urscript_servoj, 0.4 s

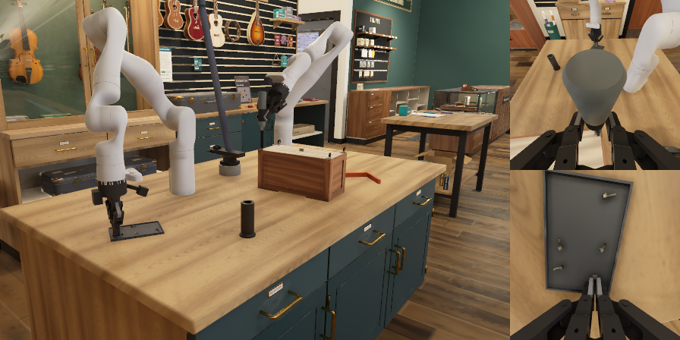R joints -83 46 -27 104 32 38 108, 252 -738 28, 0 0 -100, 94 -33 0, 2. L joints 150 -37 79 130 -123 -16 -18, 257 -77 298, 1 -77 -64, -100 0 -2, 30. Camera 1226 -1304 464, -62 75 -24, 77 64 1
servoj([-1.4458, 0.7949, -0.4732, 1.8230, 0.5552, 0.6615, 1.8771]) # right
rq_move(249) # right
servoj([2.6256, -0.6544, 1.3722, 2.2757, -2.1395, -0.2739, -0.3197]) # left
rq_move(165) # left

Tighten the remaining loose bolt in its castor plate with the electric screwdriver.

servoj([-1.4454, 0.7965, -0.4724, 1.8232, 0.5559, 0.6601, 1.8766]) # right
rq_move(250) # right
servoj([2.6237, -0.6642, 1.3573, 2.2755, -2.1509, -0.2924, -0.3187]) # left
rq_move(255) # left
